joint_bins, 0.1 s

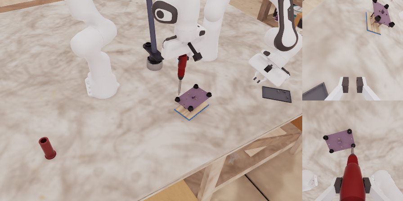R joints 27 -20 12 142 5 58 36, 387 -83 1078, 0 0 -100, 0 -100 0, 37. L joints -44 17 33 142 48 49 -117, 486 343 864, -3 -70 -71, -90 -29 33, 14. Camera 1107 -635 1705, -63 34 -70, 48 88 0

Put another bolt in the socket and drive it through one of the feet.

128 128 128 129 128 127 128 87 132 128 124 127 119 121 144 35
